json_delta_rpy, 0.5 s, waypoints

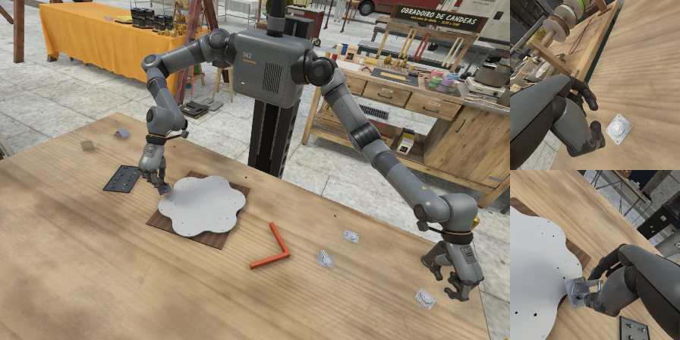R 593 -135 77, -2 4 -100, 97 25 -1, 7, tips 17 30 123, 25 62 124, 6 45 63, -14 43 56. L 482 775 79, 2 2 -100, -71 -70 -3, 8, tips 17 -29 107, 25 -64 109, 6 -44 75, -13 -40 67. Camera 1036 405 690, -72 -30 -63, -46 88 11

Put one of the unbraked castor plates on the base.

{"right": {"position": {"x": 31.8, "y": 39.3, "z": -17.2}, "rotation": {"roll": -0.3, "pitch": -0.3, "yaw": -21.2}, "grip": 0.00, "thumb": {"thumb_x": 3.0, "thumb_y": 12.7, "thumb_z": -3.2}, "index": {"index_x": -1.0, "index_y": -12.6, "index_z": -5.1}, "middle": {"middle_x": 0.0, "middle_y": 0.0, "middle_z": -0.1}, "ring": {"ring_x": 0.2, "ring_y": -0.4, "ring_z": 0.6}}, "left": {"position": {"x": -0.2, "y": 0.2, "z": -0.2}, "thumb": {"thumb_x": 0.0, "thumb_y": 0.2, "thumb_z": 0.1}, "index": {"index_x": 0.0, "index_y": 0.7, "index_z": -0.4}, "middle": {"middle_x": 0.0, "middle_y": -0.1, "middle_z": 0.2}, "ring": {"ring_x": -0.1, "ring_y": 0.0, "ring_z": 0.1}}}
